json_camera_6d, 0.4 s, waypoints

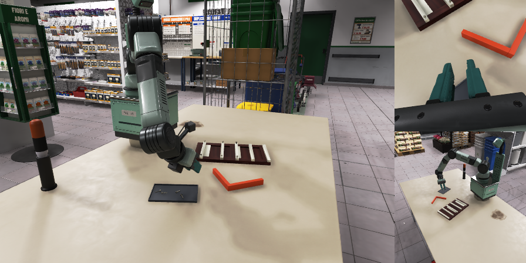R -13 115 840, 39 43 81, 85 17 -50, 24. Camera 450, 0 -95 -32
{"arm": {"position": [-0.013, 0.115, 0.840], "rotation": [0.357, -0.884, 0.301, 0.848, 0.171, -0.502], "gripper": 0.024}}

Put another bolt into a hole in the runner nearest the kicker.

{"arm": {"position": [-0.062, 0.157, 0.804], "rotation": [0.413, -0.883, 0.222, 0.765, 0.204, -0.611], "gripper": 0.024}}
